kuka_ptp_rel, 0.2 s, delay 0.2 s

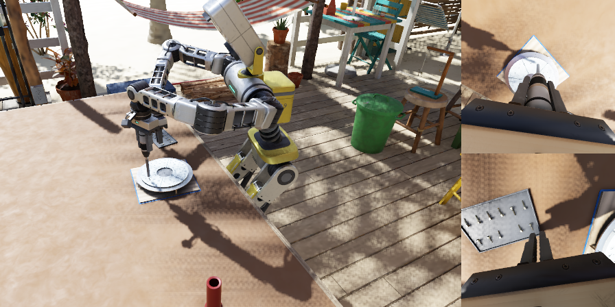R joints 101 39 -118 109 -85 63 -131, 402 -135 39, -3 10 -99, -30 95 10, 7. L joints 110 34 -102 91 -74 89 -86, 474 148 193, 0 0 -100, 62 -78 0, 33. Torso joints 327. Base. Camera 498 1232 873, -25 -79 -55, -96 28 4

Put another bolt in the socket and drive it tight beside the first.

R: PTP_REL {A1 0.25, A2 -0.48, A3 -0.23, A4 0.11, A5 -0.58, A6 0.67, A7 -0.53}
R: GRIP(8.6)
L: GRIP(23.2)
